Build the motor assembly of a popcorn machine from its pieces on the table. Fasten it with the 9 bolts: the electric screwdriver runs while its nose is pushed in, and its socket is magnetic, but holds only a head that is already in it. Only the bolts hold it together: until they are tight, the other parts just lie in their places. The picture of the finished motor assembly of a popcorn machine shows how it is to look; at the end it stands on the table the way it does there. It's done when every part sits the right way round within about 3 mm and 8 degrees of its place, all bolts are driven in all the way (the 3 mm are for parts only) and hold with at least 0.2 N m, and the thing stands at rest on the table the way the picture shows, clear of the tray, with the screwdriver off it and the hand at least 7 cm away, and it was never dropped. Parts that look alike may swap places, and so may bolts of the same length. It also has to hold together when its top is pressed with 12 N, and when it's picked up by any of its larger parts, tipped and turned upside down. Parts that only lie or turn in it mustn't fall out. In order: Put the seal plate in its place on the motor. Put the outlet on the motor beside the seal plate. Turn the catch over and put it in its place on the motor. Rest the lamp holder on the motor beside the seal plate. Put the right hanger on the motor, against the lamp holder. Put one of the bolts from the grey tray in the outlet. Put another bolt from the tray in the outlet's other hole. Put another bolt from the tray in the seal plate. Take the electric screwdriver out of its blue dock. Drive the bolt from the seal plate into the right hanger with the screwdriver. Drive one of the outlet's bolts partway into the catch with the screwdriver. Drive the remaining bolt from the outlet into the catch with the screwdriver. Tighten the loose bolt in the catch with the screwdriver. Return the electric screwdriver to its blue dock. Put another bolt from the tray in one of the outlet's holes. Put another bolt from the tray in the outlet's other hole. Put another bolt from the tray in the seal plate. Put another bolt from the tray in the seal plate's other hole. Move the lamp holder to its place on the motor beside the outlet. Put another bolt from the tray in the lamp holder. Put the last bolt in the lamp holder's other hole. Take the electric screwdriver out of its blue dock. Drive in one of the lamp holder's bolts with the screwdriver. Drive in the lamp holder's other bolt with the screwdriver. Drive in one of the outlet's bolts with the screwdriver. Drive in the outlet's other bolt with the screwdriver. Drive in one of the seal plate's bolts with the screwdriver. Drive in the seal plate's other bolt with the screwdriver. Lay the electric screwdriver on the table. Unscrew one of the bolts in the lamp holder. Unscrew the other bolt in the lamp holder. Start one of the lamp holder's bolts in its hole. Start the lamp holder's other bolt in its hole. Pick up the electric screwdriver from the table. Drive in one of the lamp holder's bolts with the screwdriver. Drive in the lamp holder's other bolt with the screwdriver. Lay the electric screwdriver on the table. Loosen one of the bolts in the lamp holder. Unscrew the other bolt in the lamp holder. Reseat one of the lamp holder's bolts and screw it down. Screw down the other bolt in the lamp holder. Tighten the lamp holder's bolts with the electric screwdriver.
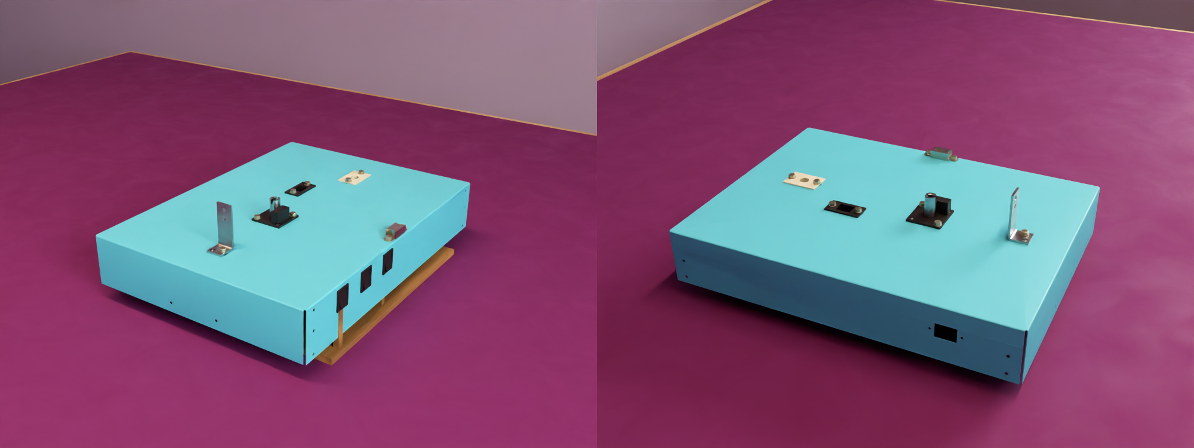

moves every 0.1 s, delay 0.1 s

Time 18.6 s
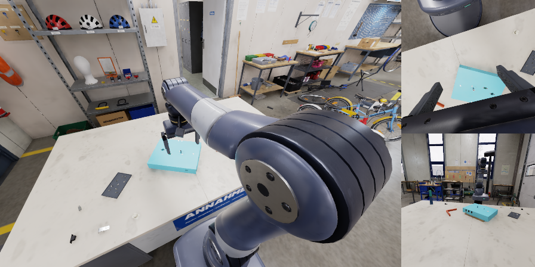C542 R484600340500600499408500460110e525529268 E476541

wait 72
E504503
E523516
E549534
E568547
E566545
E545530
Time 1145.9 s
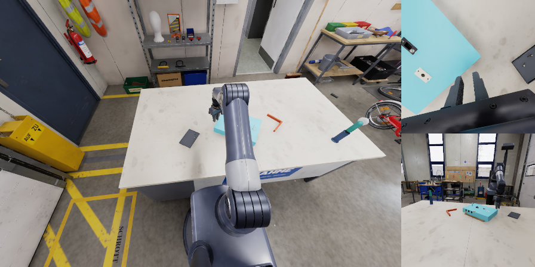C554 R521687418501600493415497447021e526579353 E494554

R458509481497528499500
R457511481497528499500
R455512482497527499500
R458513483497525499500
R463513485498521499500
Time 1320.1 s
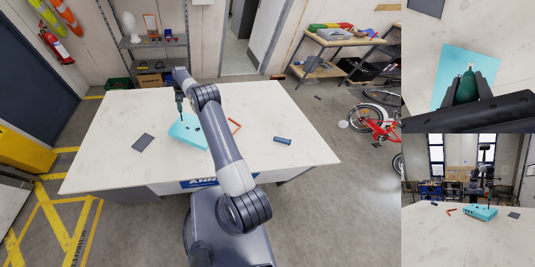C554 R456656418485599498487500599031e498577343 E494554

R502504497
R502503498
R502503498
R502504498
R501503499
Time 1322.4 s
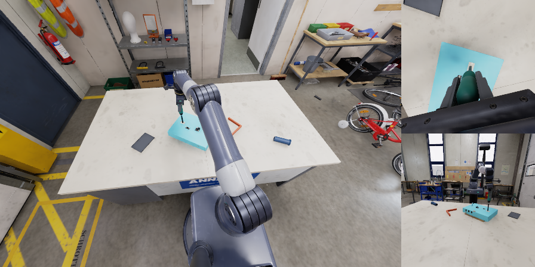C554 R457660417485599498487500599031e498578344 E494554

hold
R501499499
R501500499
hold
R501498499
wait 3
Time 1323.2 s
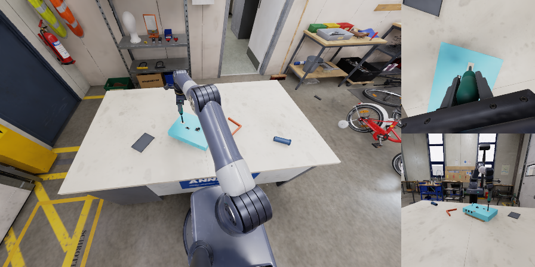C554 R457660418485599498487500599031e498578344 E494554

hold
hold
hold
hold
R501499499
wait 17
R502500498501500501500
R504501497501500503500
R505502497501500504500
R505503498
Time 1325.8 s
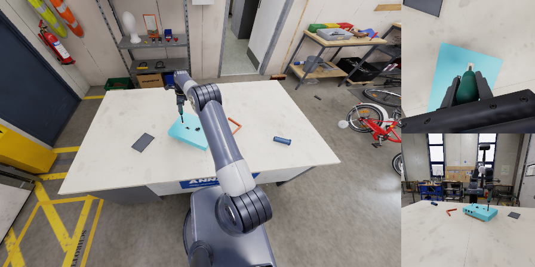C554 R457660417483599499487499599031e498576343 E494554

R503502501498500501500
R501502505495500500500
R498502506495500497500
R495502504497500495500
R494502499500500494500
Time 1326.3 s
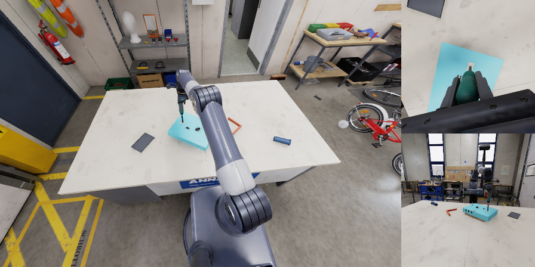C554 R457660419484598493487505599031e497585347 E494554

R494502495503500495500
R496501493505500497500
R500501492505500500500
R504501492505500503500
R507500493503500505500
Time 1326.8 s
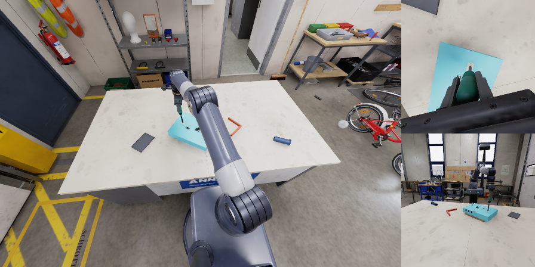C554 R455660417489599501487498599031e496576342 E494554

R507500497500500505500
R506501501497499505500
R504501506495500503500
R502501507494500501500
R500501503497500499500
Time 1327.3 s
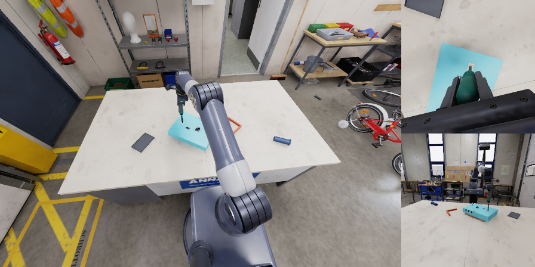C554 R458660418481598498487499599031e499576344 E494554

R498500499501500497500
R497497497502500497500
R498494497502500498500
R499491498501500499500
R500490499
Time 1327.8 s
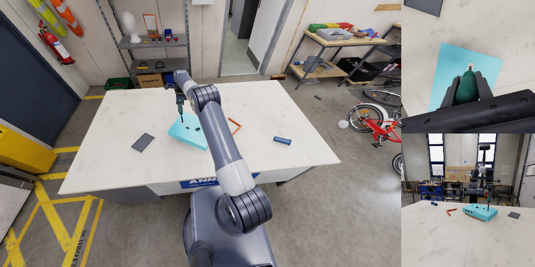C554 R457659418485599497487501599031e498578344 E494554

R498492501
R496495502
R495499502
R495501501
R497500500
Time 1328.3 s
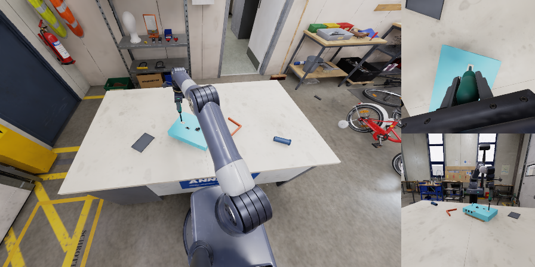C554 R454657419486599497487501599031e496581344 E494554

hold
hold
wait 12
R502499500
R502500500
hold
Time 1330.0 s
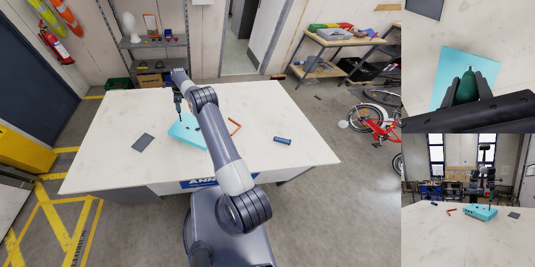C554 R454658419485599497487501599031e496581345 E494554

R502499499
hold
R501499499
hold
R501500499
hold
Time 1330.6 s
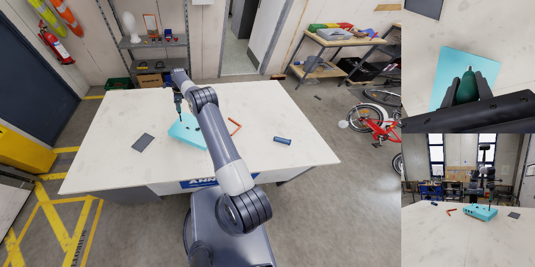C554 R454658419485599497487501599031e496582345 E494554

hold
hold
R501499499
R501499499
R501499499
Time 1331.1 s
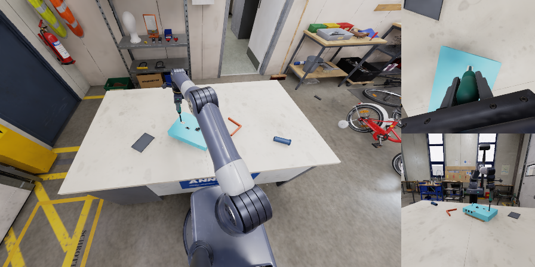C554 R454659419485599497487501599031e496582345 E494554

hold
hold
hold
R502499499
hold
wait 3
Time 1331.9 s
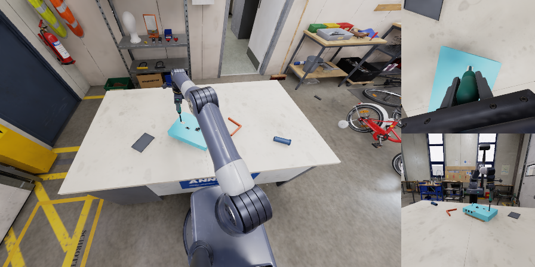C554 R454659419485599497487501599031e496582345 E494554

hold
hold
hold
R501499499
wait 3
R501500499
R501501499
R501502499
R501503499
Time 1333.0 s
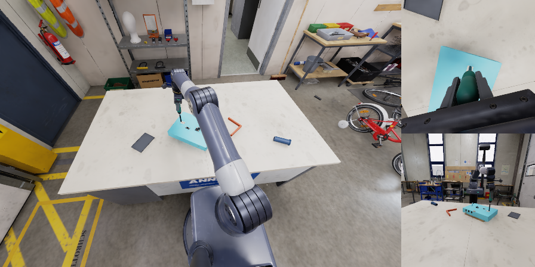C554 R454659419485599497487501599031e496582345 E494554

hold
R501503499
hold
hold
hold
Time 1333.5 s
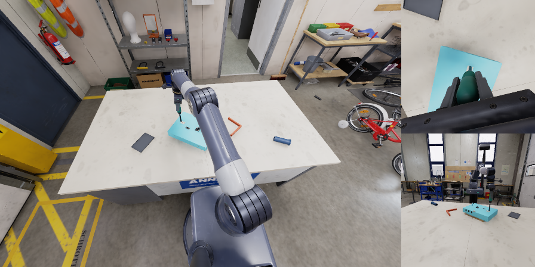C554 R454660419485599497487501599031e496582345 E494554

R502503499
hold
hold
R501503499
hold
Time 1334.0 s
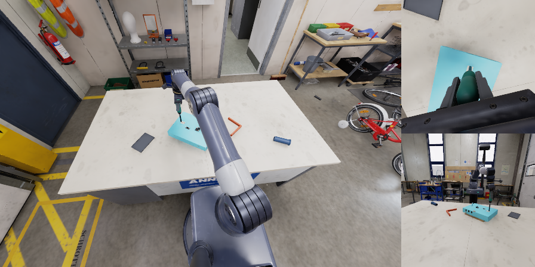C554 R454660419485599497487501599031e496582345 E494554

hold
hold
R501503499
hold
hold
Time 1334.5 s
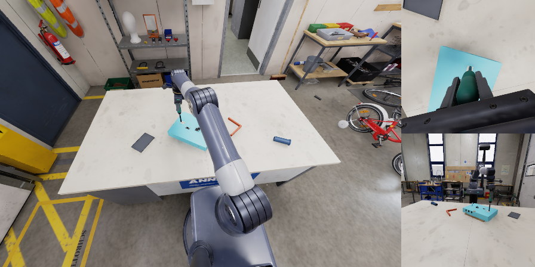C554 R454660419485599497487501599031e496583345 E494554

R501503499
hold
hold
hold
R501503499
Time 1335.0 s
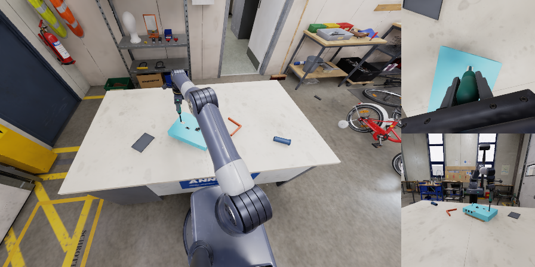C554 R454660419485599497487501599031e496583345 E494554

hold
hold
R501503499
hold
hold
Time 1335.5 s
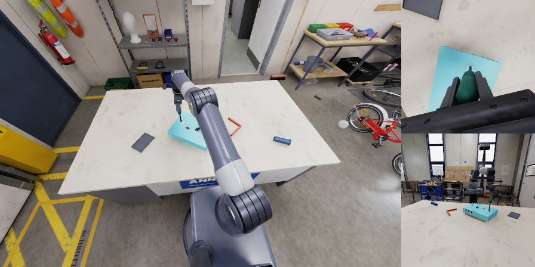C554 R454660419485599497487501599031e496583345 E494554

R501503499
hold
hold
R501503499
hold
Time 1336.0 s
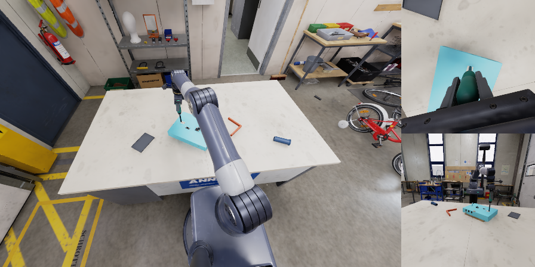C554 R454660419485599497487501599031e496583345 E494554

hold
R501503499
hold
hold
R501503499
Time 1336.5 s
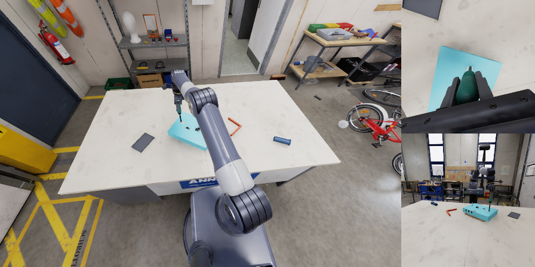C554 R454661419485599497487501599031e496583345 E494554

hold
hold
R501503499
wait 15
R501502499
R502498498
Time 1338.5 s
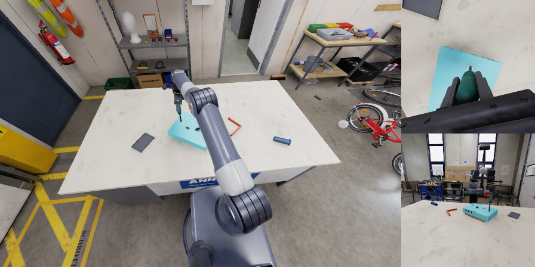C554 R454661419485599497487501599031e496583346 E494554

R502492498
R501487499
R502481499
R504480497
R505485497
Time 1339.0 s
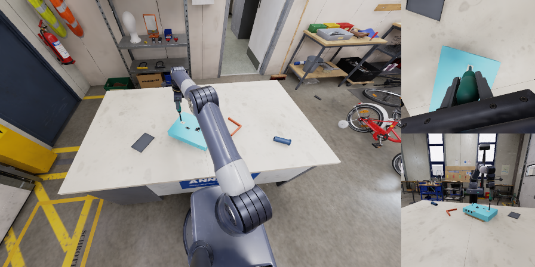C554 R454654419486599497487501599031e497579344 E494554

R504492498
R502497499
hold
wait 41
R501496499
R503488499500502500500
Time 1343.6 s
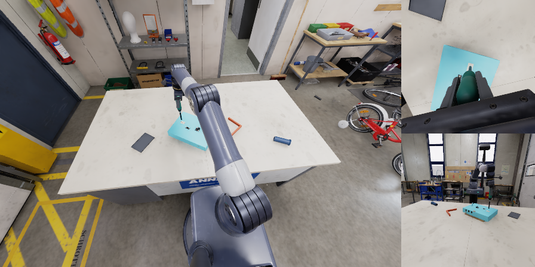C554 R455653419485599497487501599031e497578344 E494554

R505483498500507500500
R509488496500516500500
R511497494500523500500
R511502494501525500500
R510505494500524500500
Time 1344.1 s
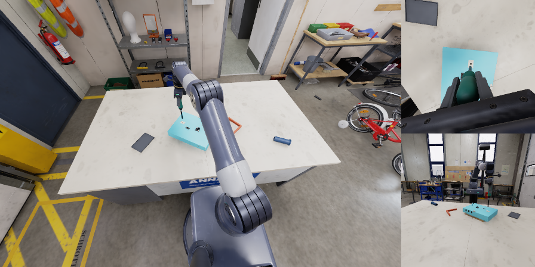C554 R458648417485599500509501600031e499572341 E494554

R508508495500518500500
R506509497500511500500
hold
R502500499
hold
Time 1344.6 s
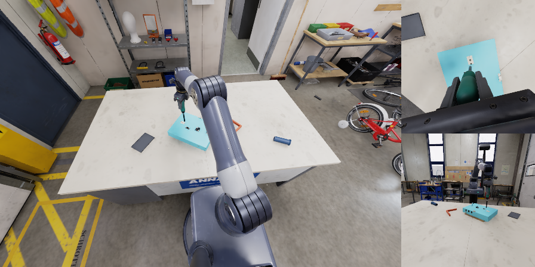C554 R461653416487599505538501593031e500567339 E494554

hold
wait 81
R500500500
R500502501
R499503501
R499503501
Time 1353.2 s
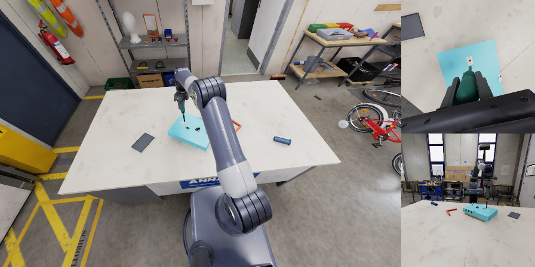C554 R461654417487599505537501593031e500569339 E494554

R499503500
R500503500
R500503501
R501503501
R501502500
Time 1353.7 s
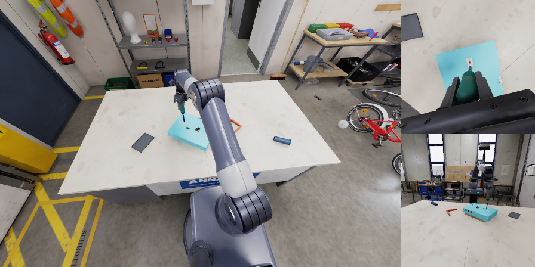C554 R460657417487599505537501593031e499570340 E494554

R501501499
hold
hold
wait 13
R502500499
hold
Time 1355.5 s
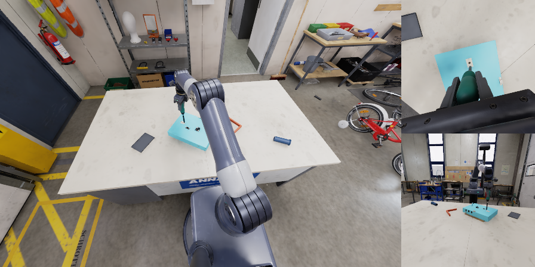C554 R460658417487599505537501593031e499571341 E494554

R501500499
hold
R500499499
hold
R501499499
hold
R501500500
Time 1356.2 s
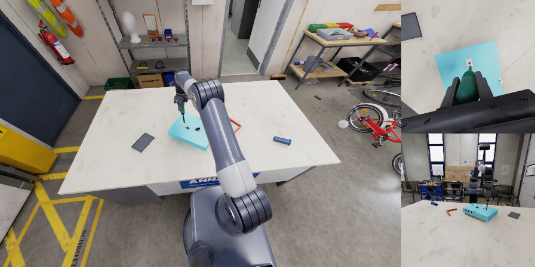C554 R460659417487599505537501593031e499571341 E494554

R500500500
R501498499
hold
hold
hold
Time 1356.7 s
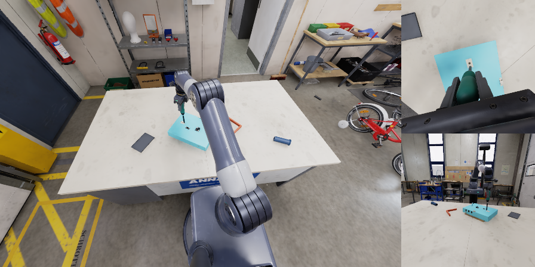C554 R460659417486599505537501593031e499572341 E494554

hold
hold
hold
hold
hold
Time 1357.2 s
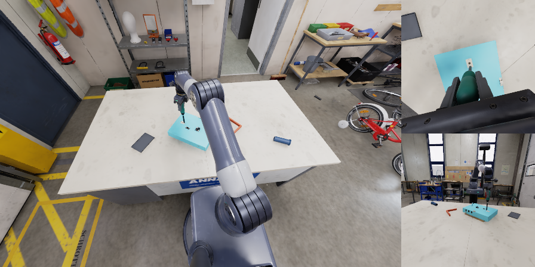C554 R460659417486599505537501593031e499572341 E494554

hold
hold
hold
hold
hold
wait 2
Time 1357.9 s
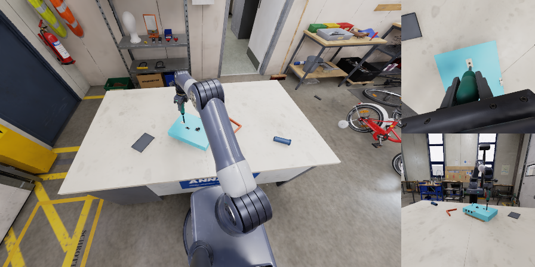C554 R460659417486599505537501593031e499572341 E494554

hold
R502499499
hold
R501499499
R500499499
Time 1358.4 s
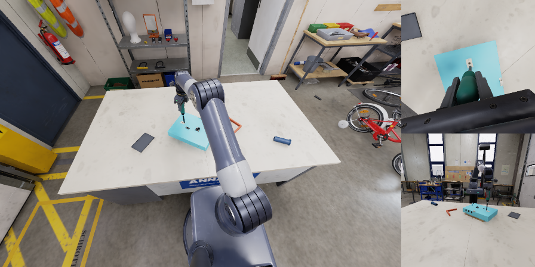C554 R460659418486599505537501593031e499572341 E494554

hold
R500500500
hold
R501498499
hold
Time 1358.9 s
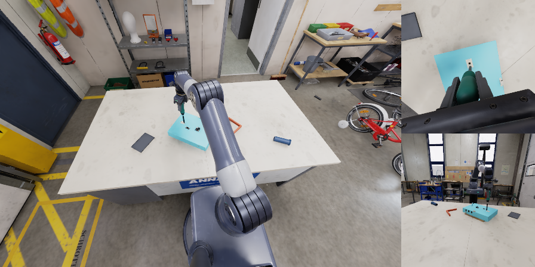C554 R460659418487599504537501593031e499572341 E494554

hold
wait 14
R501499500
R501501500
R501503499
R501504499
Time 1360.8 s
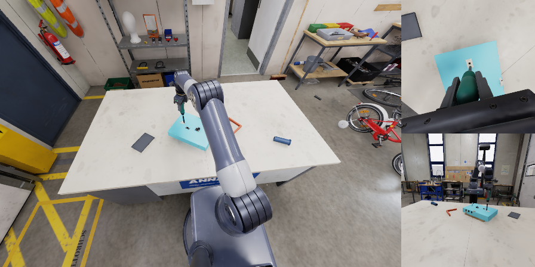C554 R460659418487599504537501593031e499573341 E494554

hold
R501503499
R501503499
hold
R501504499
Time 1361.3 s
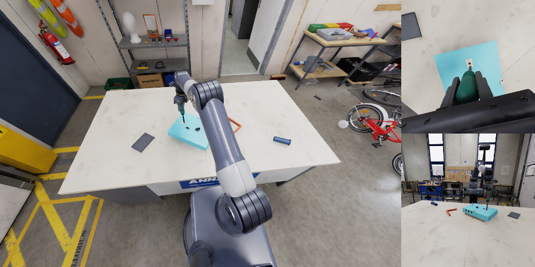C554 R460660418487599504537501593031e499573342 E494554

hold
R501503499
hold
hold
hold
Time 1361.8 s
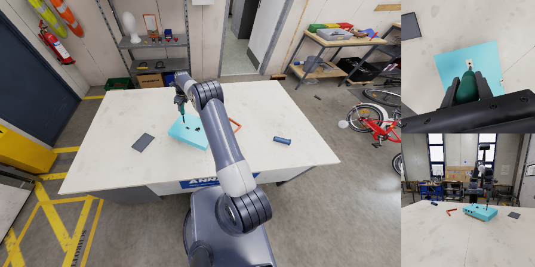C554 R460660418487599504537501593031e499573342 E494554

R501504499
hold
hold
hold
hold
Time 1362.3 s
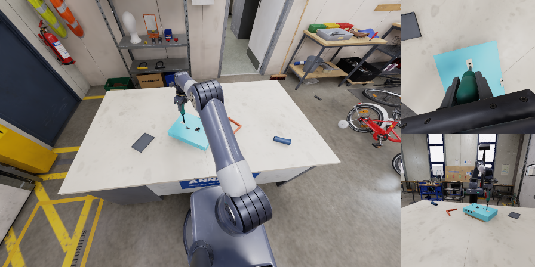C554 R460660418487599504537501593031e499573342 E494554

hold
hold
R501504499
hold
hold
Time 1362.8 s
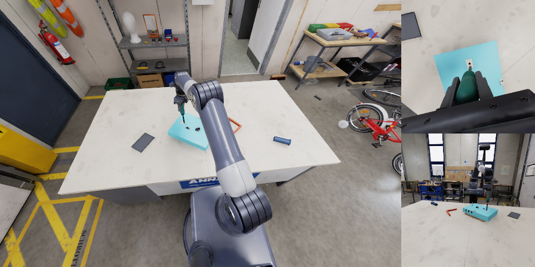C554 R460660418486599504537501593031e499573342 E494554

hold
hold
hold
hold
R501504500
